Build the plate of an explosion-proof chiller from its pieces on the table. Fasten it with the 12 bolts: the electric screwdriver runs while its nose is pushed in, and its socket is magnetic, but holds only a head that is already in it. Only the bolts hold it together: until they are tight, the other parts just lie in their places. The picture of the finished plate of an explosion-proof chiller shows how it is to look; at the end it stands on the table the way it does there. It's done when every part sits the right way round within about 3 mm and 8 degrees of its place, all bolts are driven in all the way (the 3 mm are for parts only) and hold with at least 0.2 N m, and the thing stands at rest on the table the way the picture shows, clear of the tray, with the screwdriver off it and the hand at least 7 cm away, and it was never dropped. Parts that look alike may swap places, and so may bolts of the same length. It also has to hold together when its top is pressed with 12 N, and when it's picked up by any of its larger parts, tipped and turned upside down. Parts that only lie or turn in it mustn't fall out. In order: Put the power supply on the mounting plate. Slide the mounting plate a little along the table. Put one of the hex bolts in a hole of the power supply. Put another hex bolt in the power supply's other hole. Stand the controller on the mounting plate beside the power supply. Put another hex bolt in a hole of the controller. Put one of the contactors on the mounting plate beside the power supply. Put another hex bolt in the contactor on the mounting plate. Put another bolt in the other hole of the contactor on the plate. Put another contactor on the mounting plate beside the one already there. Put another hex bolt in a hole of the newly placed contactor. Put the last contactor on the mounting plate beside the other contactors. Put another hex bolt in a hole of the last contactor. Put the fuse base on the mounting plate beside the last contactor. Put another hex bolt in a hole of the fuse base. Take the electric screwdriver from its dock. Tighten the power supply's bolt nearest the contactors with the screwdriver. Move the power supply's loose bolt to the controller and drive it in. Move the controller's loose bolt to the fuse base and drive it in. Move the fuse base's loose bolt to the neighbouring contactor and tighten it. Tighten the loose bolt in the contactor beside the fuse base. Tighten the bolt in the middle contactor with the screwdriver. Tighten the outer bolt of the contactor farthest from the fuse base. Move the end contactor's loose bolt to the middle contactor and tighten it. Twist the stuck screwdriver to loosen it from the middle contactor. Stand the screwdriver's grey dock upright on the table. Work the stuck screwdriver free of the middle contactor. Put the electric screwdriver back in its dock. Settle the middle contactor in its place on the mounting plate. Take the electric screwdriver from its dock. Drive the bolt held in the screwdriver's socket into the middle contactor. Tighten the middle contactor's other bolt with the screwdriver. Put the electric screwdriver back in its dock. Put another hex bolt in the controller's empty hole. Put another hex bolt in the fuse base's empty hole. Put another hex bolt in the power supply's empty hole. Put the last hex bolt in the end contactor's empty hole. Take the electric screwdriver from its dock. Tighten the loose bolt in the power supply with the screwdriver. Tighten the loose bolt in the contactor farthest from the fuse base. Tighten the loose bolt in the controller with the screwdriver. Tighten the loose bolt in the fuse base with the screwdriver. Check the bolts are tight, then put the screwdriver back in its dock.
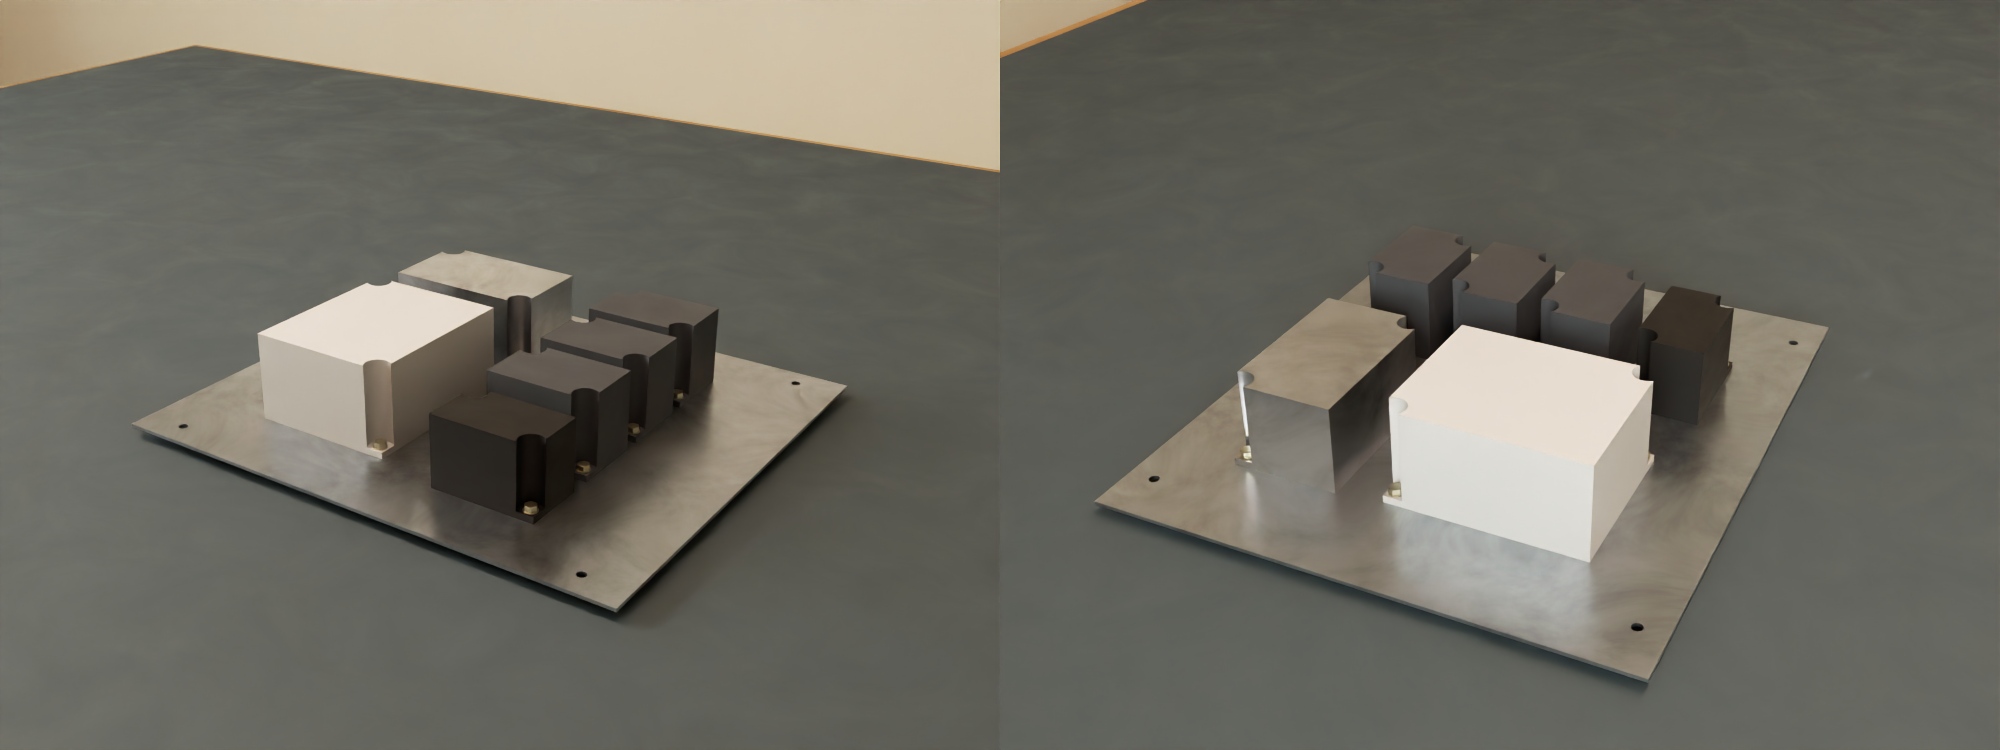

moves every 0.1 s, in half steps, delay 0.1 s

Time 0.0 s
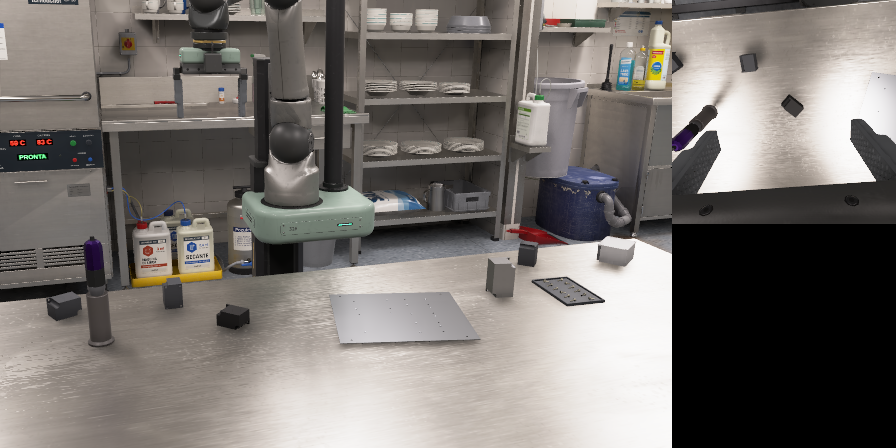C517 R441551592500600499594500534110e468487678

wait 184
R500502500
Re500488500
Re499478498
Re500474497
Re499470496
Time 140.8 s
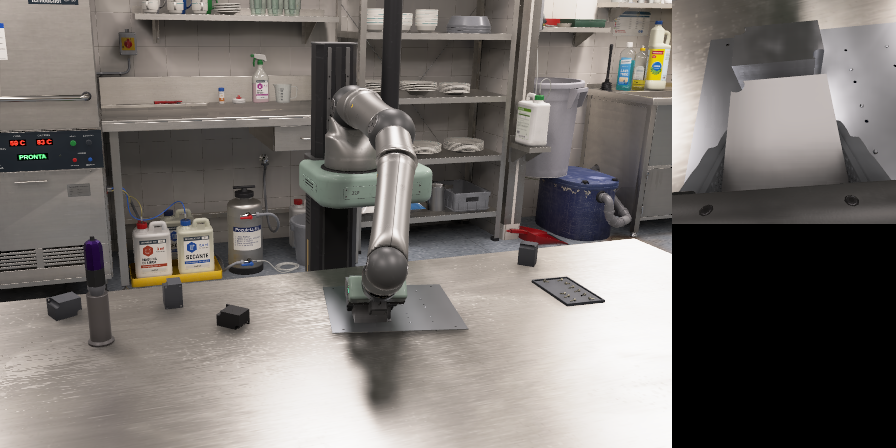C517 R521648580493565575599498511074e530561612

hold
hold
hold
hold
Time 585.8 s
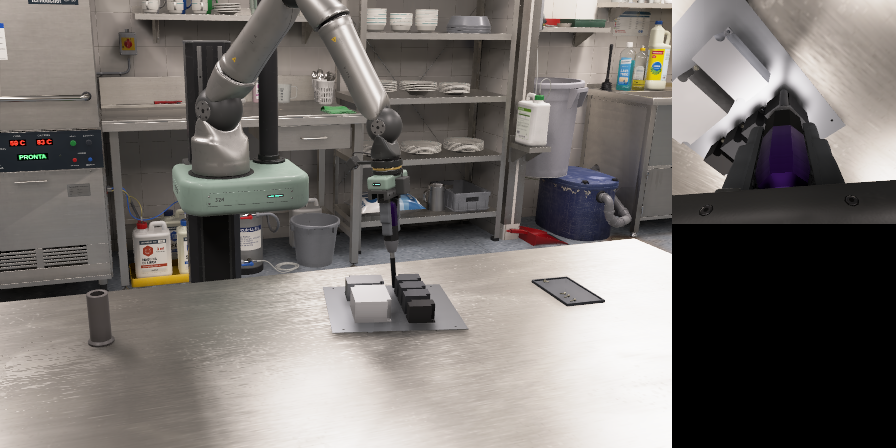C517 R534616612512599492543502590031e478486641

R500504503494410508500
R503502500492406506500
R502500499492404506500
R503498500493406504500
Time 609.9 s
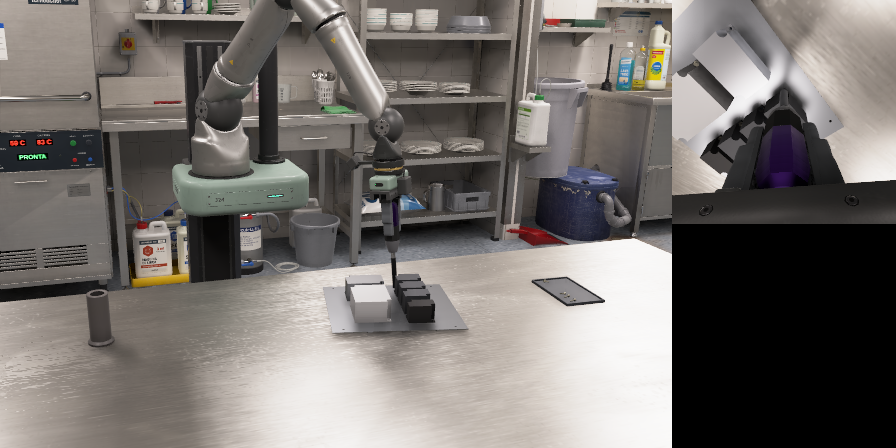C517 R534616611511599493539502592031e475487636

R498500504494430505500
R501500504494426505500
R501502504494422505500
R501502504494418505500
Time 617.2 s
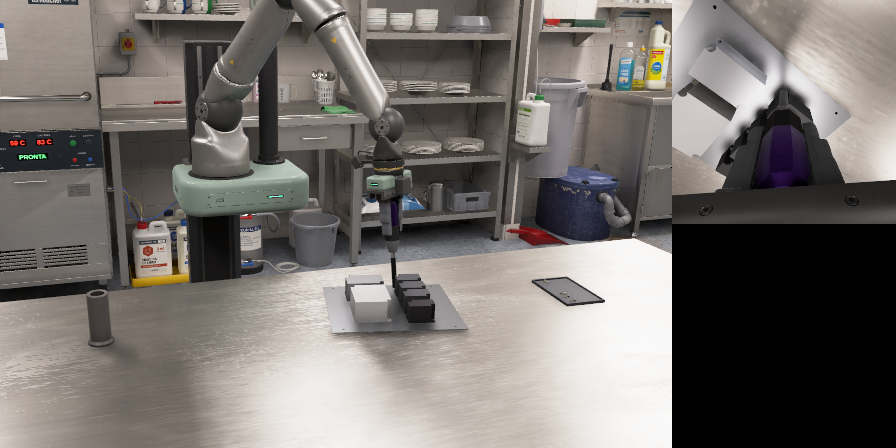C517 R535616611511599493559500581031e476487637

R496500501497472503500
R496502501497462503500
R497502500495446504500e484504474
R498502501494426505500
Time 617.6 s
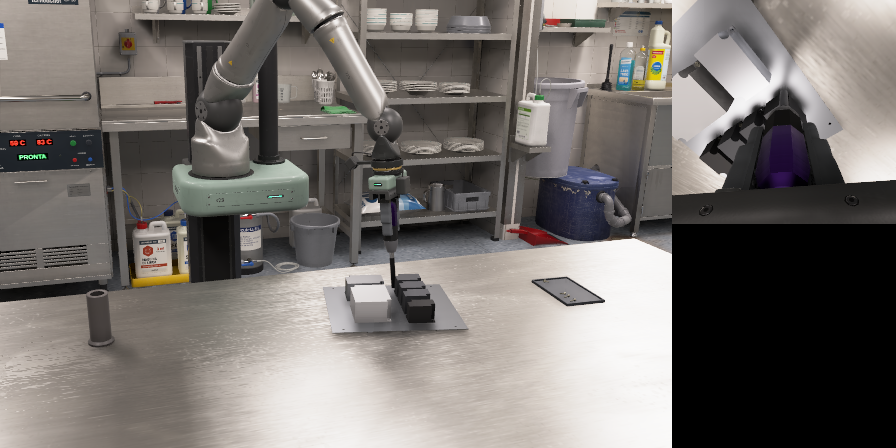C517 R534616612511599493537503593031e475487636

R498502501494414505500
R500502503494410505500
R500502503494408505500
R500502500492408506500
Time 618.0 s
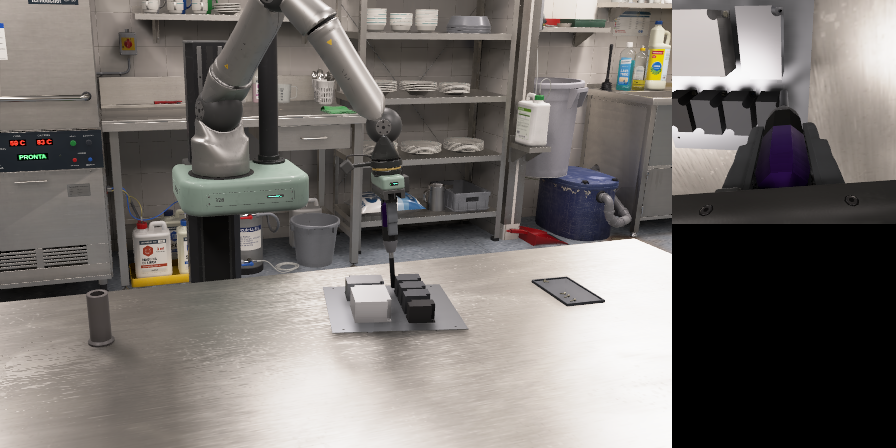C517 R532616613511599495472508596031e470489629

R500502500494412505500
R503502500495418507500
R503502500494422505500
R504502499495426504500
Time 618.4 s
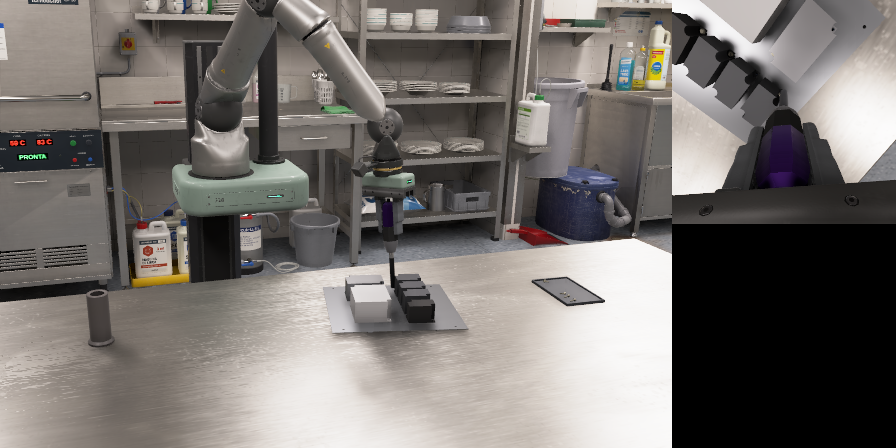C517 R531616613509600496418510557031e466491622

R504502499495432504500
R504502499495436504500
R504502499497448503500
R503502497498466501500
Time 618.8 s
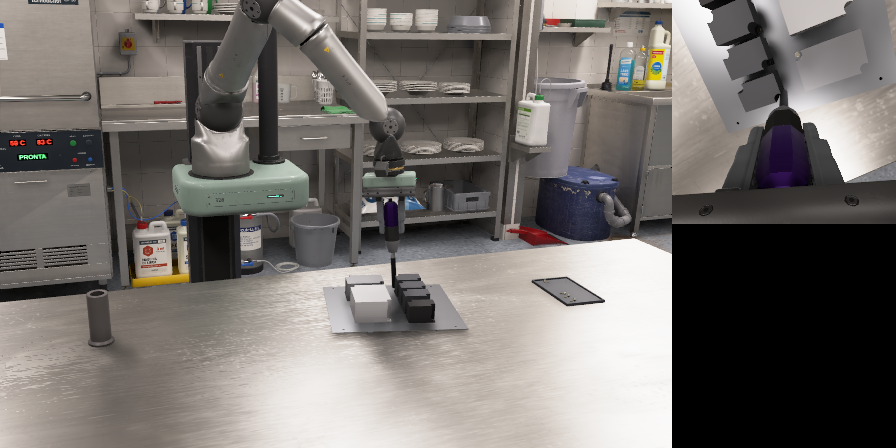C517 R531616612507600496400508505031e463495616

R502502499500482500500
hold
hold
hold
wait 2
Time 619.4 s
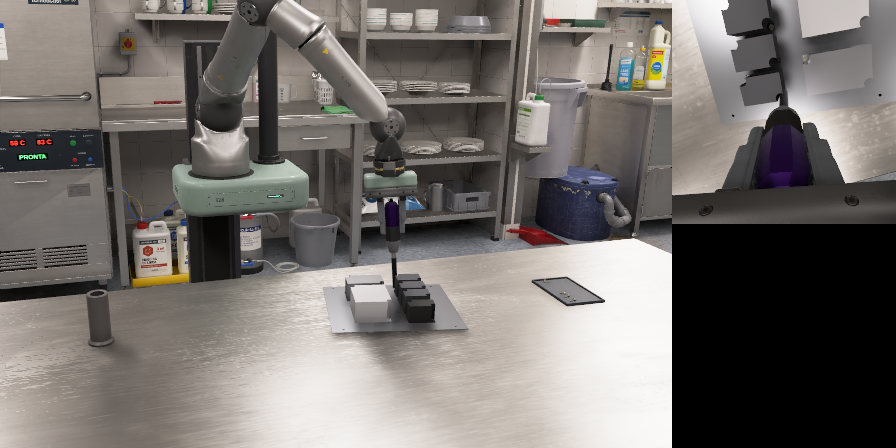C517 R531616611507600496400507497031e462496615

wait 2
R500502500
R498498501500502500500
R498492501500504500500
R498484501502522499500
R500480503503546497500
R500478503505568496500
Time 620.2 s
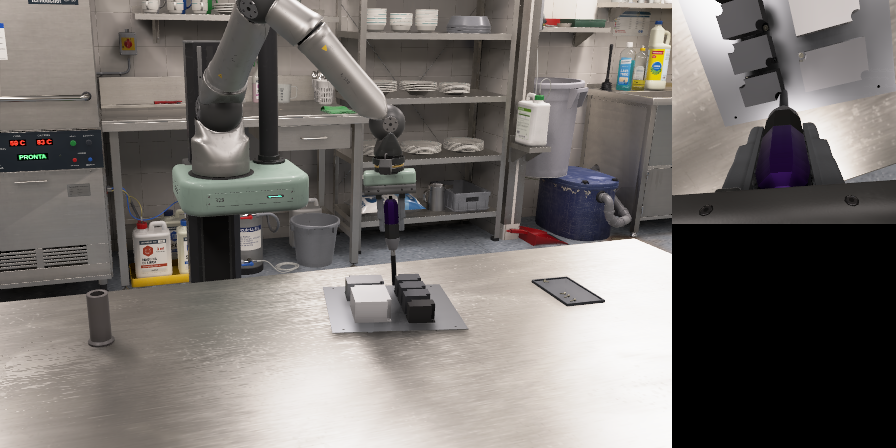C517 R530614612508600496401508509031e462494617

R498480501506586495500
R497480500508594494500
R498480501508594494500
R497480503508596494500
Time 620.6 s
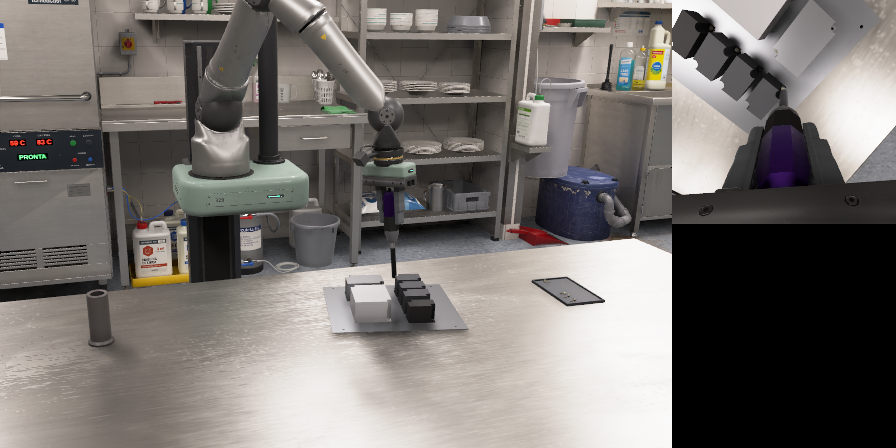C517 R531609613510599496435510575031e464487626

R498480501506596495500
R498480501507596496500
R500480500508596494500
R499482498508594494500
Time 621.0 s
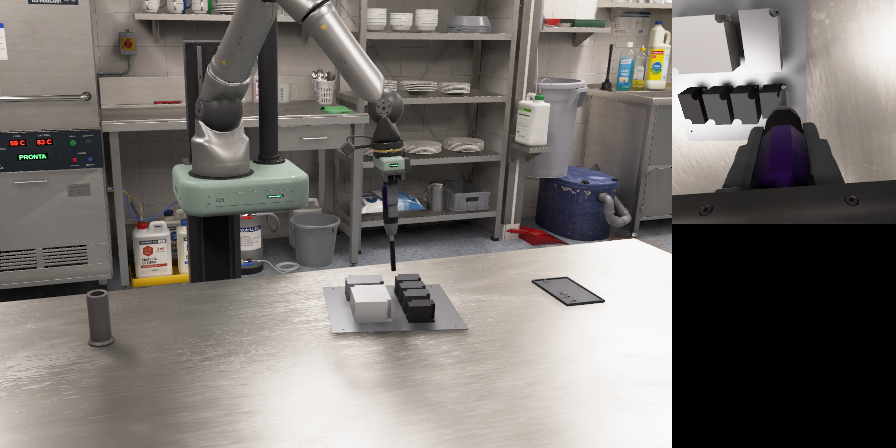C517 R533606613510599494495506600031e466484633

R499482498508592494500
R499484498506576495500
R498488501503554497500
R498494501502530499500
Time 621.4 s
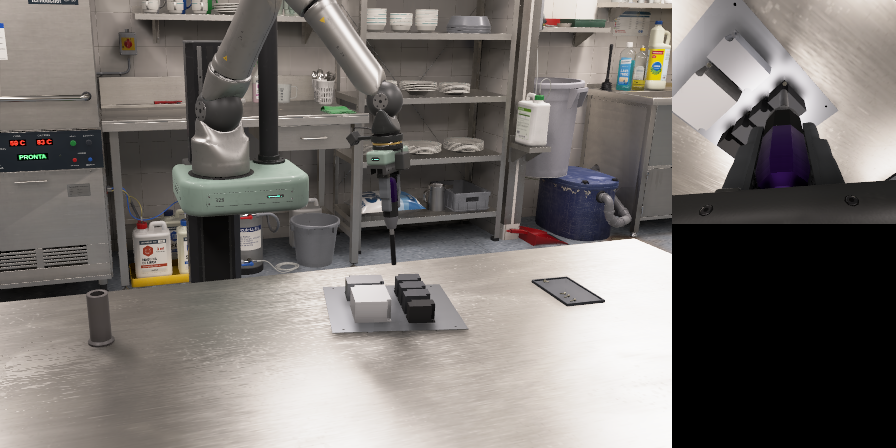C517 R533602612511599492558500581031e467480641

R500496500
hold
R500498500500500500500
hold
hold
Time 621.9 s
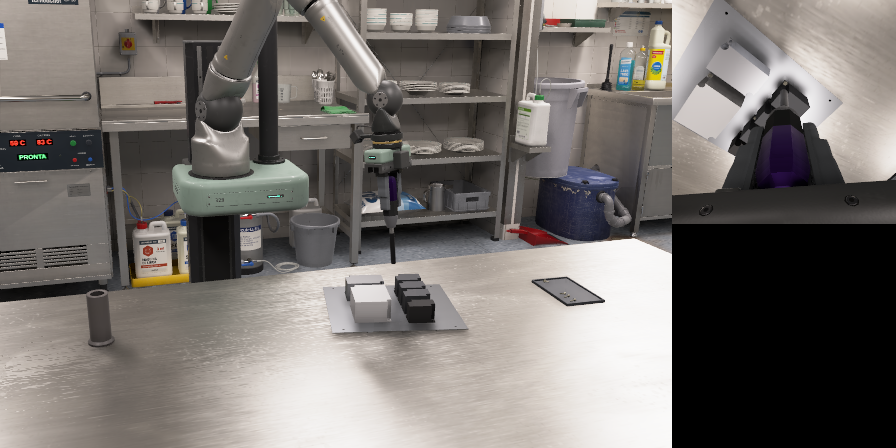C517 R533602612510599492562500579031e468480641

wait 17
R500502500
R501512502
R501524502
R503538500
R503544497
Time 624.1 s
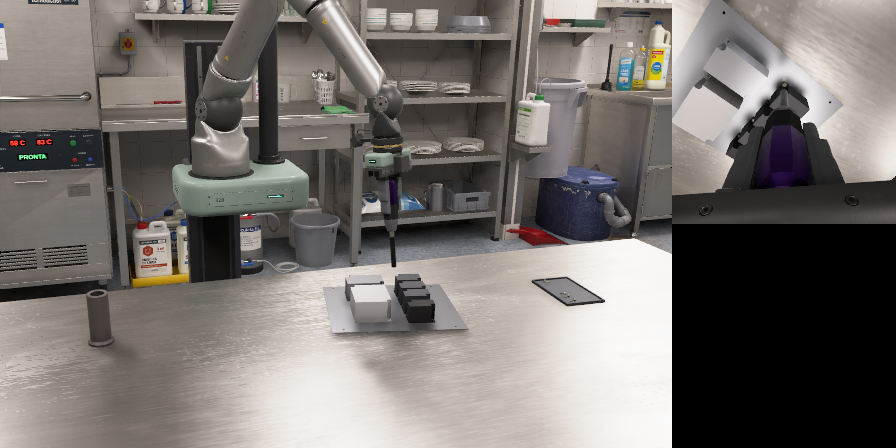C517 R534605612511599492562500579031e469481640

R505540496
R506530498
R503520500
R502512499500498500500
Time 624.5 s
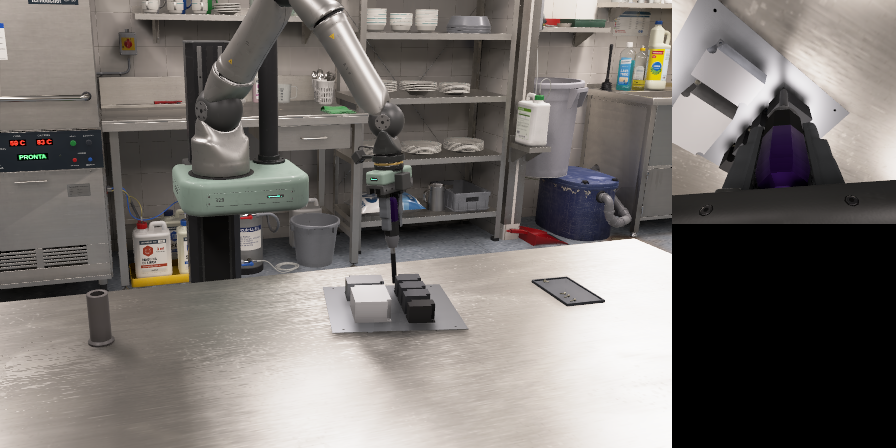C517 R535614612510599492562500579031e475487637

R500506500500494500500
R498502501500490500500
R495502504498484501500
R494502502498474501500
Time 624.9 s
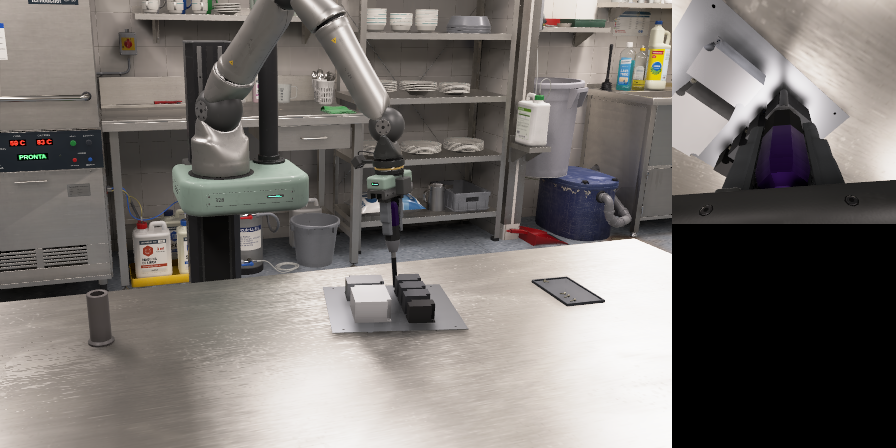C517 R535616612511599492557500582031e475487636

R497502503497464503500
R498502501497448505500
R498502501495428507500e480510467
R500502500494414505500
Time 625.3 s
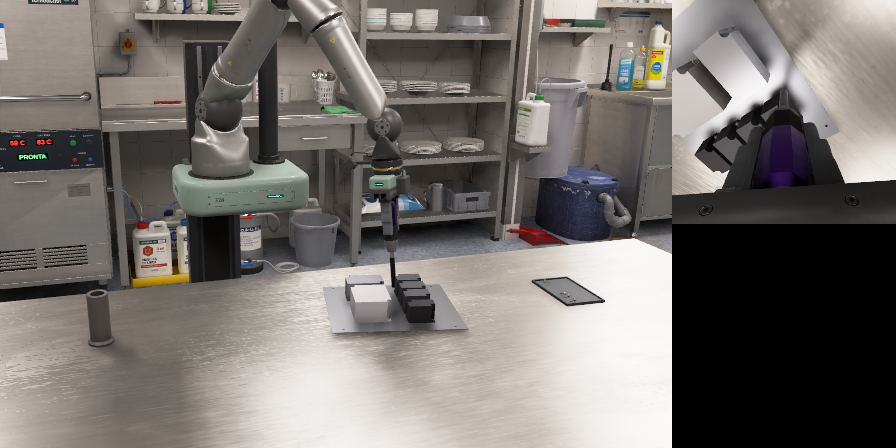C517 R534616613511599493532503595031e474487634

R501502502494408505500
R503502503494408505500
R501502502494408505500
R500502500494412505500
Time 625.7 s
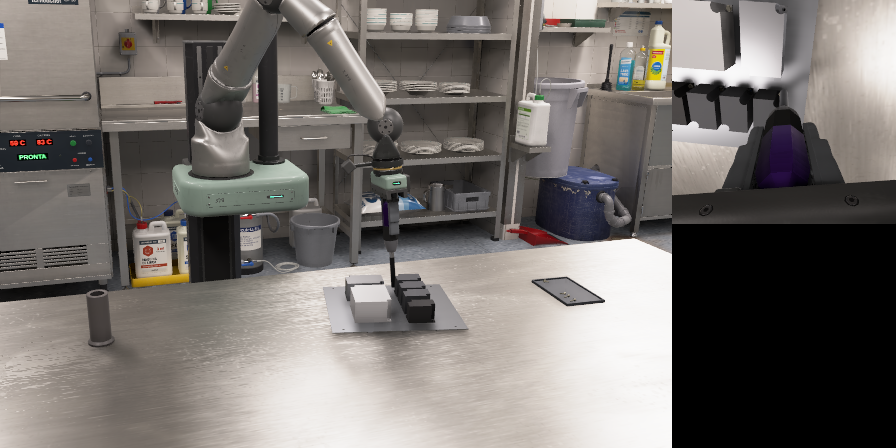C517 R532616614510599495465509593031e469490627

R502502499494418505500
R502502499495422504500
R503502497495426504500
R502502496495430504500
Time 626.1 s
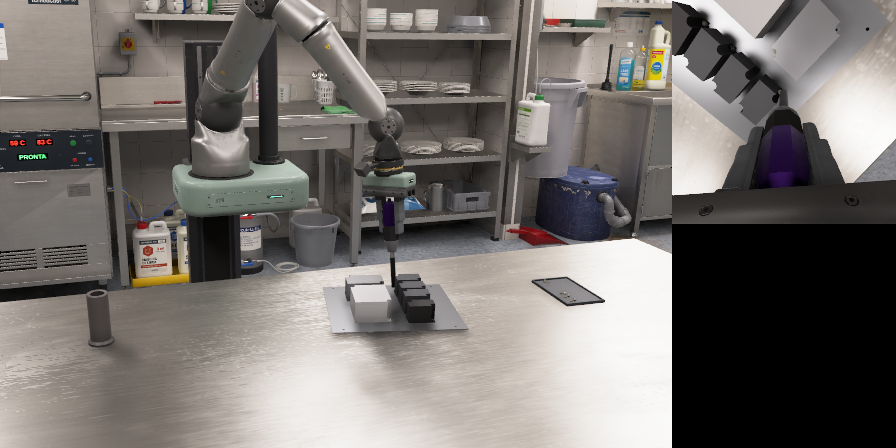C517 R531616613509600496415510552031e465493620

R503502497495434504500
R503502497497448503500
R503502497498464501500
R502502499499480498500
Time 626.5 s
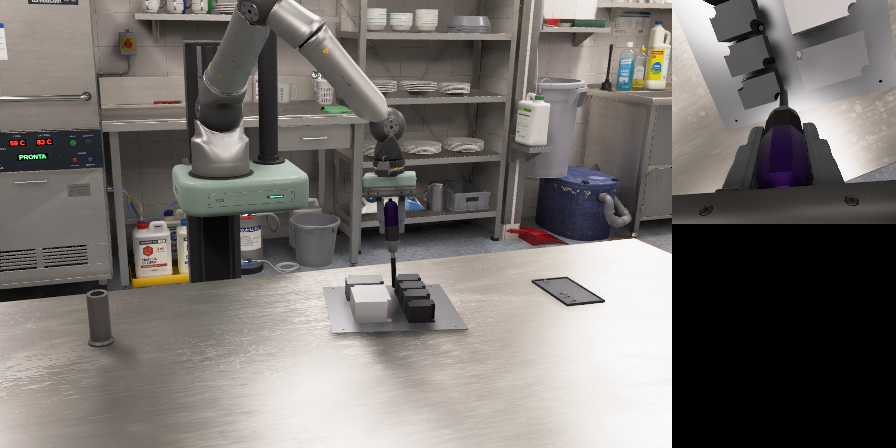C517 R531616612507600496400507506031e462496615

R502502499499492498500
hold
R502502499500502500500
hold
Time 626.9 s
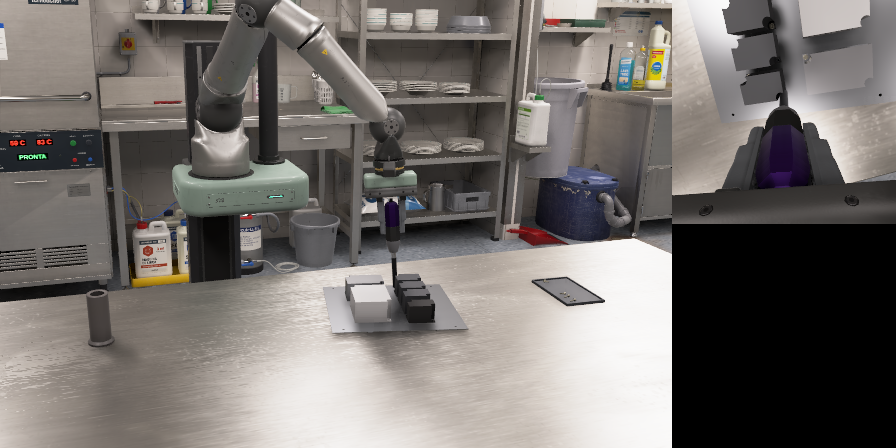C517 R531616612508600496400507496031e461497614

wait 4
R500498500
R498494501500504500500
R497488503502516499500
R497480503503538497500
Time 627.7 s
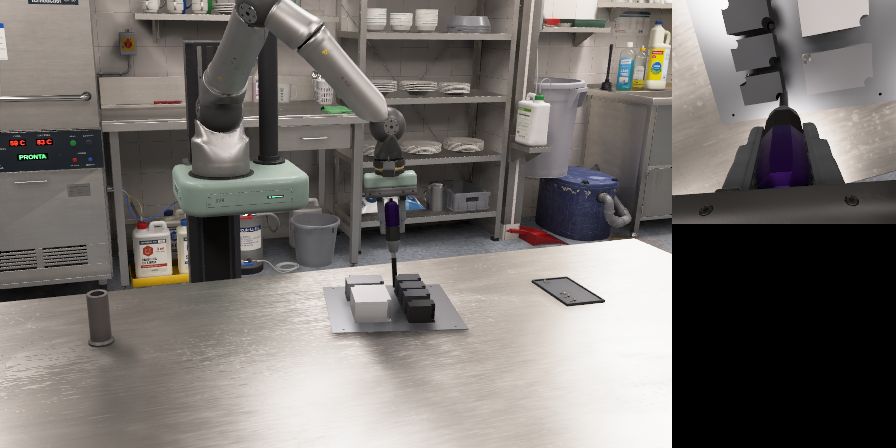C517 R531616612507600496400507497031e461496615

R498478501505560496500
R500480503506580495500
R497482503506592495500
R497480503506594495500
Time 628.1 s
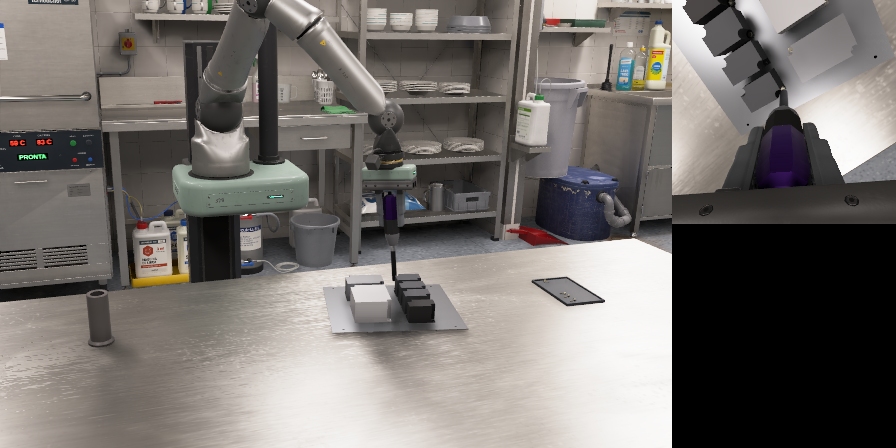C517 R531612613509600496409510541031e462491620

R496480501509594495500
R497480500509594495500
R499480498508596494500
R500480503506596495500e506482532
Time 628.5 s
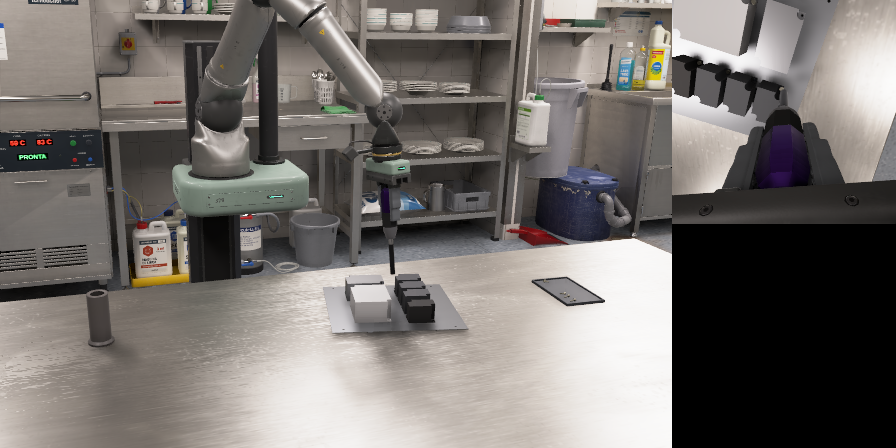C517 R531608613510599496460508592031e464486629

R498480501506594495500
R499482498508594494500
R500482500508584494500
R502486499505562496500
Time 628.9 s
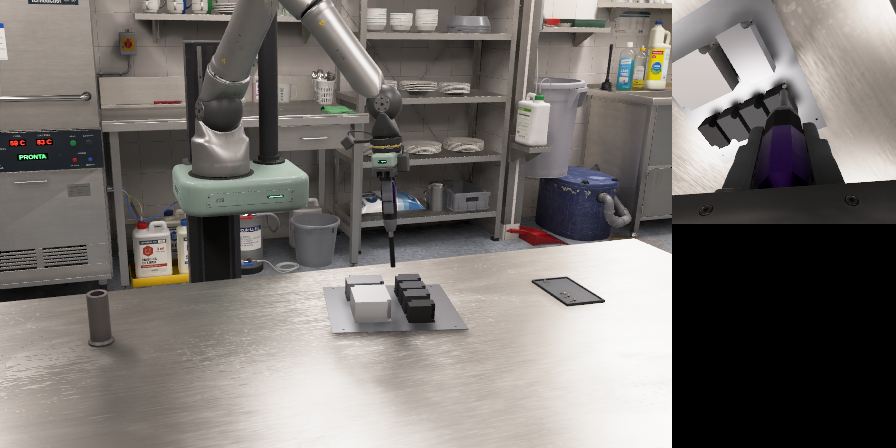C517 R533604613511599493533503594031e465482636

R502490499503538497500
R500496500502518499500
hold
hold
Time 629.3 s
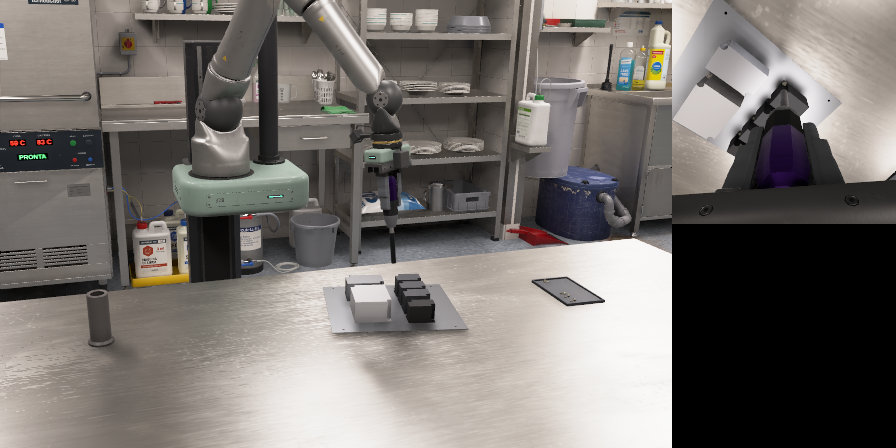C517 R533602612511599492562499578031e466480640

hold
hold
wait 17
R500504500
R500514500
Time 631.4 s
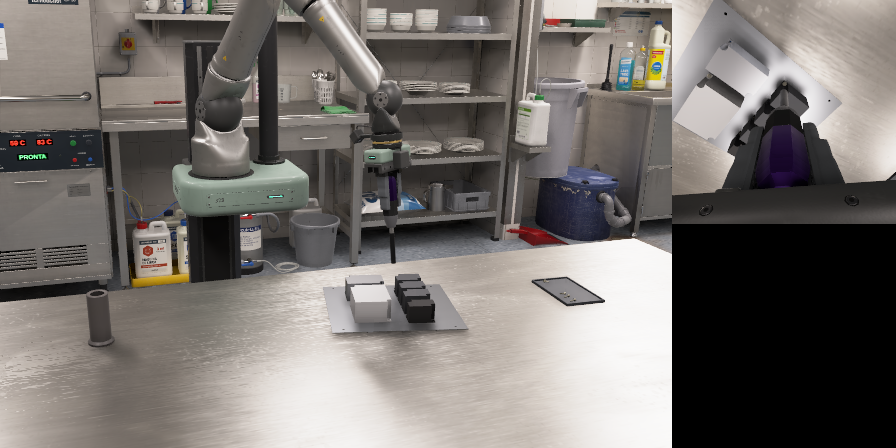C517 R533602612511599492562499579031e466481639

R502528499
R503540497
R505544496
R506540498
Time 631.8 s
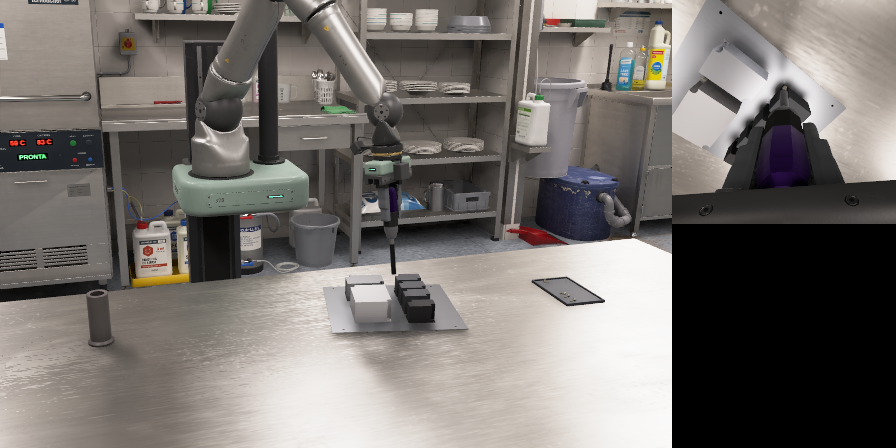C517 R534609612511599492562499579031e470483637

R504530499
R502518499
R502510499500498500500
R502504499500494500500
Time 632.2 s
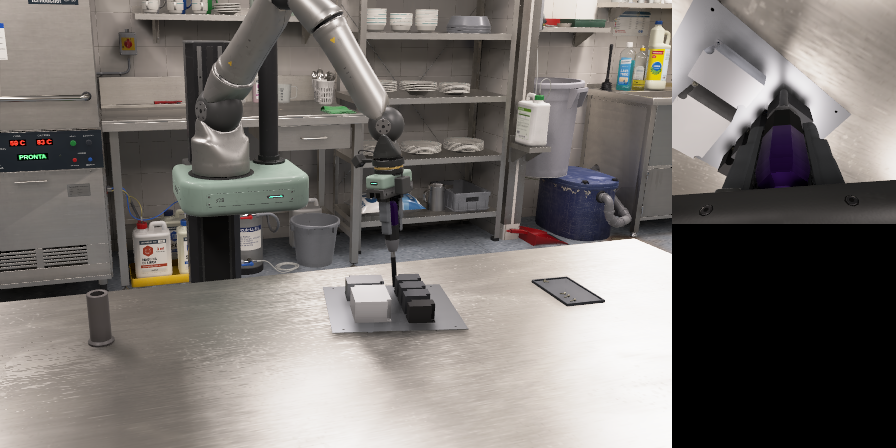C517 R535616611511599492562499579031e474487635

R498502501498488501500
R497502503498482501500
R495502504497472503500
R495502504497460503500
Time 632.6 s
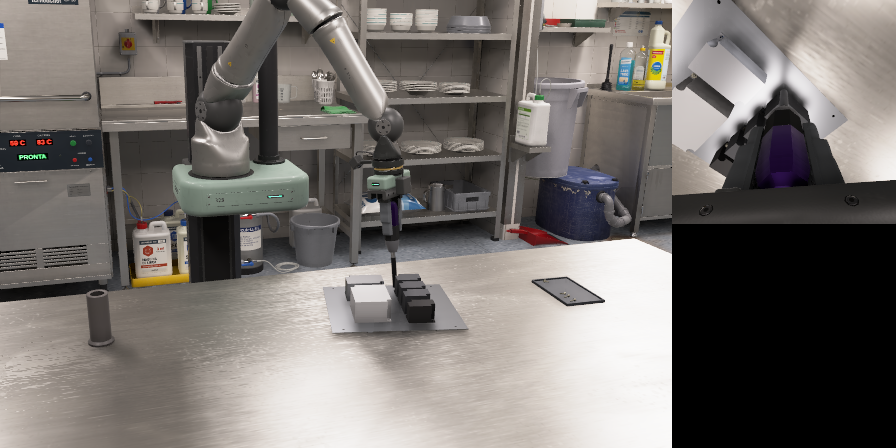C517 R535616612511599492552501585031e474488634

R497502503497442505500
R498502501495424507500
R501502502494414505500
R501502502494410505500
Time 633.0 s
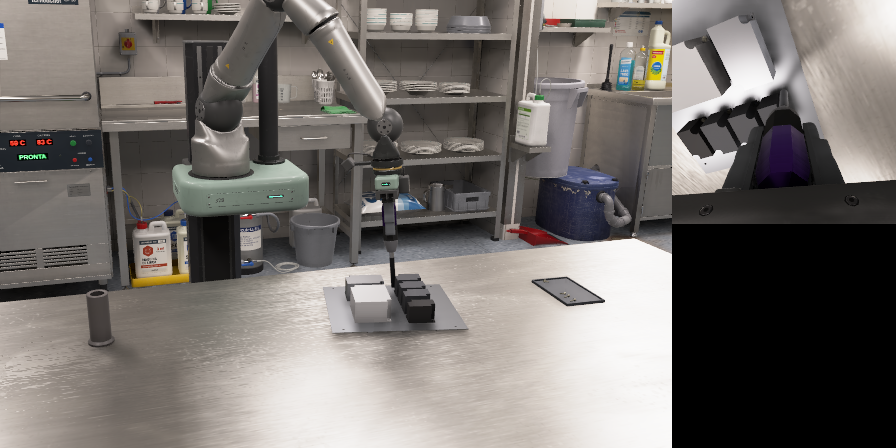C517 R533616613511599494505506600031e471488630

R501502502494408505500
R501502502494408505500
R501502502494412505500
R500502500494418505500
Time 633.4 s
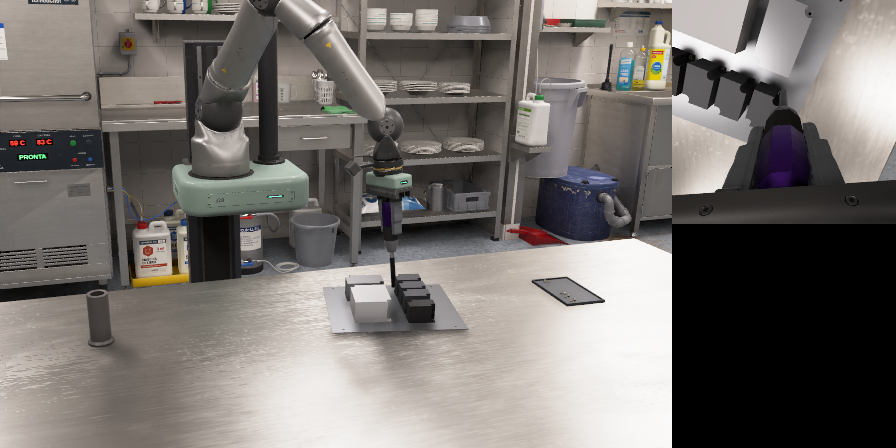C517 R532616614509599495433510573031e466492622

R502502499495424504500
R503502497495426504500
R505502496495432504500
R505504496495436504500e487522469
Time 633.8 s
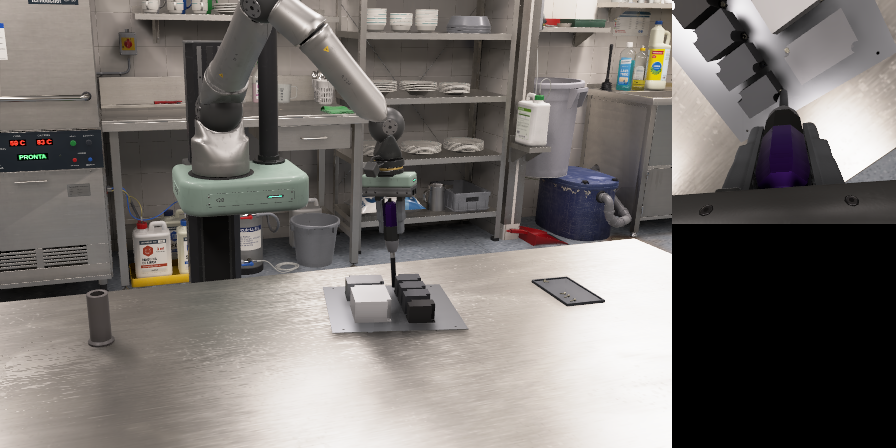C517 R531616613508600496405509531031e463494618

R503502497497450503500
R502502496498468501500
R502502499500484500500
hold
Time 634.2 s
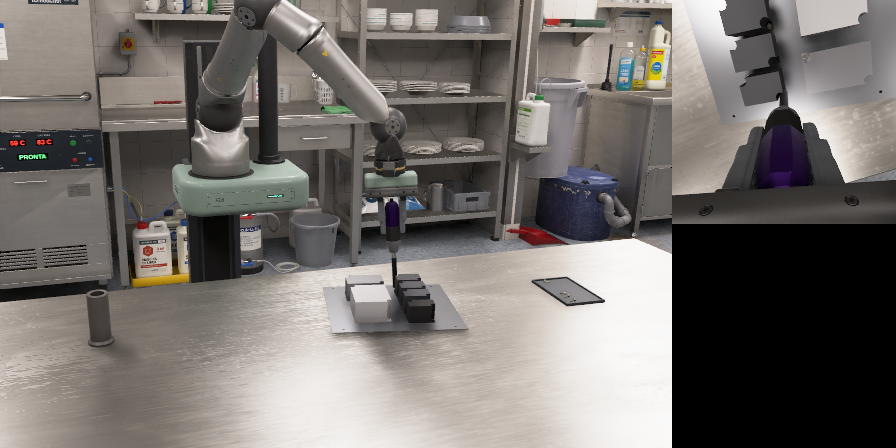C517 R531616611507600496400507498031e461498613

R500502500499500498500
hold
hold
hold
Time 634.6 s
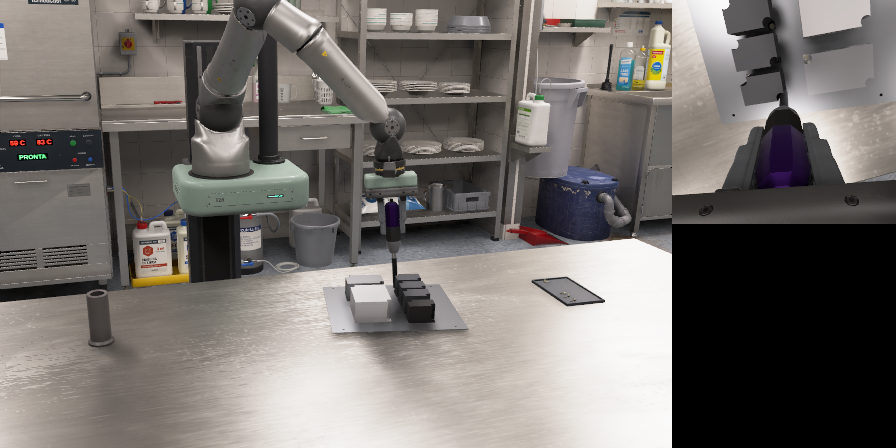C517 R531616611508600496400507496031e461498613

hold
hold
R500500500
R500496500500502500500
R498490501500506500500
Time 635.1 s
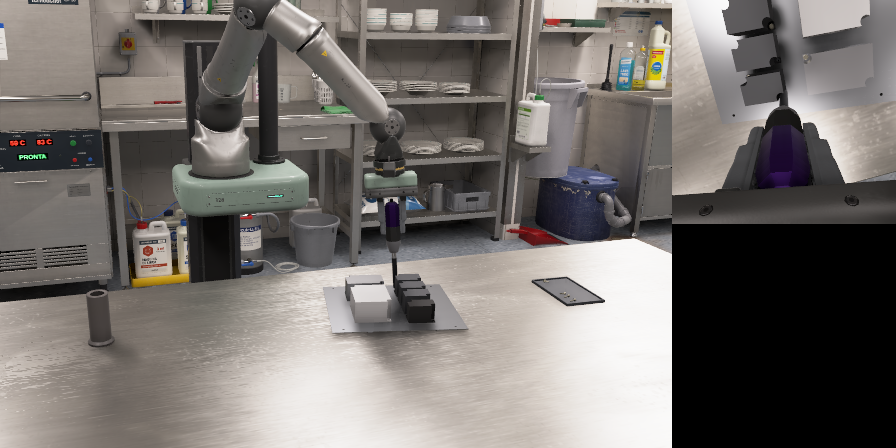C517 R531616611508600496400507497031e461498613

R497482503502524499500
R497478503505550496500
R497478500506572495500
R497480500507586496500
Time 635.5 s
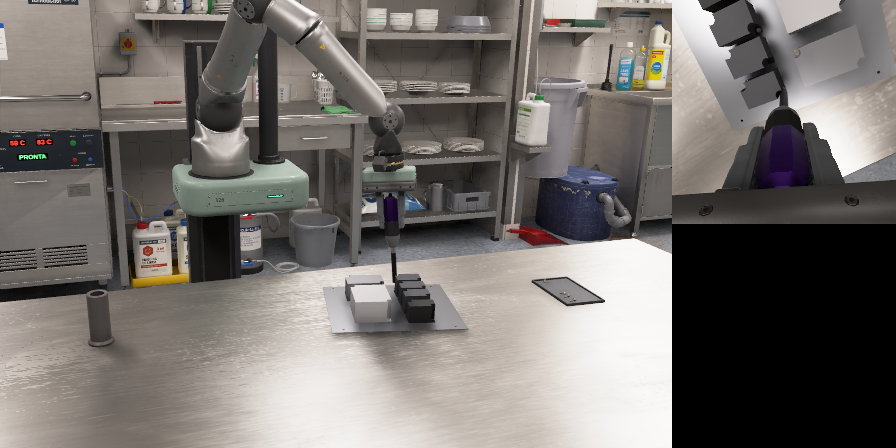C517 R531613612508600496404509525031e460494616

R497480503506594495500
R498480501506596495500
R498480501508594494500
R500480500508594494500
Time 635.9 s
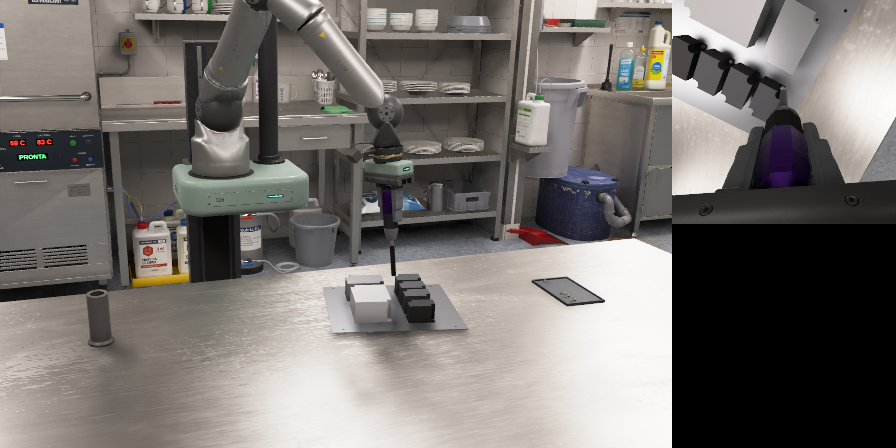C517 R532608613510599496445509583031e462488624

R500482503508594494500
R498482501508596494500
R499480498507594496500
R500480500507590496500
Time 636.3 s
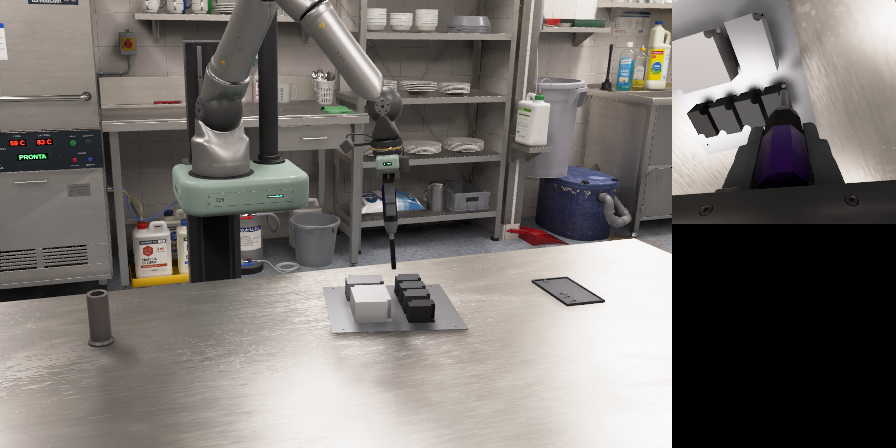C517 R533605613511599494515505599031e464483633

R501484502506574495500
R500490500505552496500
R500494500502526499500
R500498500500508500500
